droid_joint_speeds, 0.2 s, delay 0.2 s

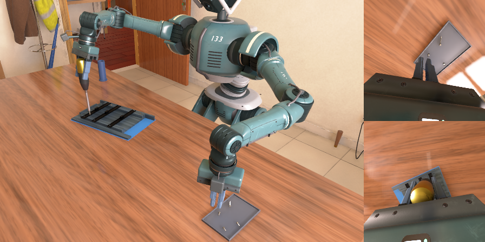R joints 108 51 -96 95 -90 82 -142, 547 -260 217, 33 3 -94, 10 -100 0, 37. L joints 74 55 -71 64 -99 91 -146, 536 449 53, 0 -4 -100, -46 89 -3, 8. Torso joints 292. Base. Camera 1020 807 647, -60 -63 -50, -73 69 2

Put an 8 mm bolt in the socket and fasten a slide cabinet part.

[0.00, 0.00, 0.00, 0.01, 0.00, 0.00, 0.00, 1.00, -0.04, 0.03, 0.00, 0.02, 0.00, -0.06, -0.04, 0.84, 0.000, 0.000, 0.000, 0.00]
